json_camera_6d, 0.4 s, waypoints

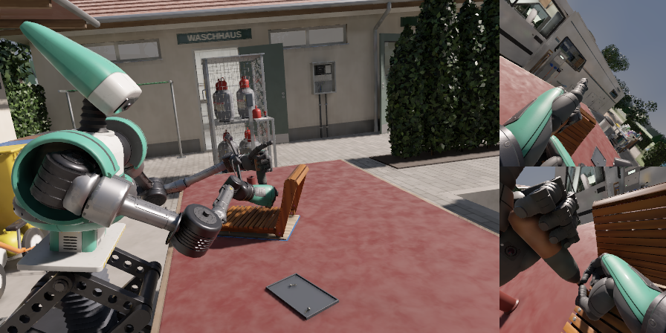R 60 117 1278, 10 37 93, 99 -8 -7, 0, tips 17 35 106, 19 54 107, 6 44 69, -9 40 60, -21 40 55. L 45 -18 1181, 13 22 -97, -96 28 -6, 0, tips 63 -96 78, 22 -33 65, 5 -37 71, -11 -35 71, -28 -40 74. Base. Camera 481, -9 -97 -22
{"right": {"position": [0.060, 0.117, 1.278], "rotation": [-0.047, -0.927, 0.372, 0.994, -0.079, -0.072], "gripper": 0.000, "thumb": [0.017, 0.035, 0.106], "index": [0.019, 0.054, 0.107], "middle": [0.006, 0.044, 0.069], "ring": [-0.009, 0.040, 0.060], "little": [-0.021, 0.040, 0.055]}, "left": {"position": [0.045, -0.018, 1.181], "rotation": [-0.261, -0.933, -0.246, -0.957, 0.284, -0.062], "gripper": 0.000, "thumb": [0.063, -0.096, 0.078], "index": [0.022, -0.033, 0.065], "middle": [0.005, -0.037, 0.071], "ring": [-0.011, -0.035, 0.071], "little": [-0.028, -0.040, 0.074]}, "base": [0.000, 0.000, 0.000]}

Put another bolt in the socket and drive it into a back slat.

{"right": {"position": [0.058, 0.117, 1.281], "rotation": [-0.048, -0.927, 0.372, 0.994, -0.079, -0.069], "gripper": 0.000, "thumb": [0.018, 0.041, 0.103], "index": [0.020, 0.049, 0.104], "middle": [0.006, 0.044, 0.064], "ring": [-0.010, 0.041, 0.058], "little": [-0.021, 0.040, 0.052]}, "left": {"position": [0.045, -0.016, 1.179], "rotation": [-0.261, -0.939, -0.225, -0.958, 0.281, -0.062], "gripper": 0.000, "thumb": [0.058, -0.099, 0.078], "index": [0.022, -0.034, 0.062], "middle": [0.005, -0.038, 0.067], "ring": [-0.011, -0.035, 0.067], "little": [-0.028, -0.040, 0.071]}, "base": [0.000, 0.000, 0.000]}
